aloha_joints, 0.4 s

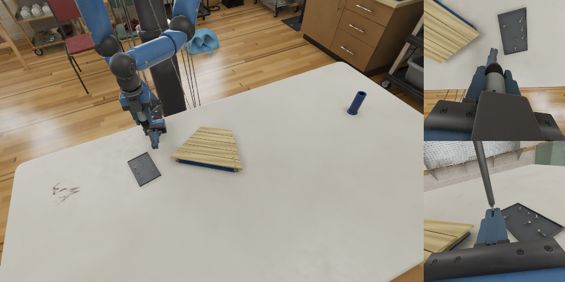R joints -38 -10 50 -117 -62 -35, 411 -183 71, 96 -26 -10, -26 -97 0, 2. L joints -50 30 72 0 -102 37, 423 -187 235, -1 0 -100, -22 -98 0, 33. Torso joints 821. Base. Camera 1102 -160 832, -61 20 -76, 38 92 -6
[-0.865, 0.519, 1.261, 0.001, -1.784, 0.645, 0.35, -0.658, -0.178, 0.869, -2.042, -1.089, -0.604, 0.02, 0.821, 0.000, 0.000, 0.000]

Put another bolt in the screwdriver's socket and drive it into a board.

[-0.864, 0.512, 1.247, 0.001, -1.762, 0.644, 0.00, -0.660, -0.178, 0.871, -2.045, -1.096, -0.603, 0.00, 0.821, 0.000, 0.000, 0.000]
